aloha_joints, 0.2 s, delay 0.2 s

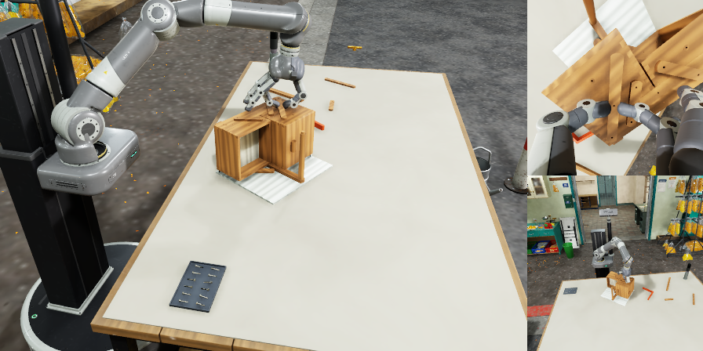R joints -58 47 -54 64 -3 113 134, 597 315 191, -12 -8 -99, -93 -34 14, 9, tips 0 -18 158, 30 108 169, 0 14 160, -30 108 169. Torso joints 598. Base. Camera 883 -1075 855, -20 81 -55, 97 24 0
[-1.006, 0.823, -0.935, 1.115, -0.060, 1.968, 2.340, 0.06, 0.000, -0.018, 0.158, 0.030, 0.108, 0.169, 0.000, 0.014, 0.160, -0.030, 0.108, 0.169, 0.598, 0.000, 0.000, 0.000]

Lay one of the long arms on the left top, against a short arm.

[-1.009, 0.826, -0.935, 1.122, -0.052, 1.957, 2.343, 0.00, 0.000, -0.016, 0.157, 0.030, 0.108, 0.169, 0.000, 0.011, 0.159, -0.030, 0.108, 0.169, 0.598, 0.000, 0.000, 0.000]
